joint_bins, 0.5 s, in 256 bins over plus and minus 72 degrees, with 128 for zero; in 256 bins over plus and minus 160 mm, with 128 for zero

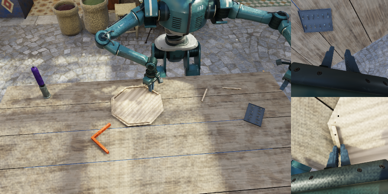R joints 68 60 -106 127 -122 70 29, 300 -222 26, 1 1 -100, 72 -70 0, 8. L joints 86 66 -89 73 -91 87 -133, 493 487 184, 0 0 -100, -64 77 0, 30. Torso joints 401. Base. Camera 1288 -352 1064, -66 6 -75, 9 100 0

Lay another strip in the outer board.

127 127 128 127 127 127 128 0 128 128 128 128 128 128 128 69 128 128 128 128
